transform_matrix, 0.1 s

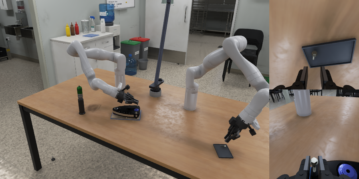R 330 3 84, -48 77 -43, 86 50 -6, 13. L 404 673 75, 13 -40 -91, 95 32 0, 22. Camera 1561 783 844, -77 -49 -42, -54 84 0
right matrix: -0.170 0.863 -0.475 0.330 0.404 0.501 0.765 0.003 0.899 -0.062 -0.434 0.084; gripper: 0.013
left matrix: -0.289 0.948 0.133 0.404 0.859 0.318 -0.402 0.673 -0.423 -0.002 -0.906 0.075; gripper: 0.022

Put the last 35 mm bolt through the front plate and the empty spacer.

right matrix: -0.209 0.865 -0.456 0.327 0.378 0.502 0.778 0.002 0.902 -0.010 -0.432 0.083; gripper: 0.010
left matrix: -0.290 0.948 0.132 0.404 0.859 0.318 -0.401 0.673 -0.422 -0.003 -0.906 0.075
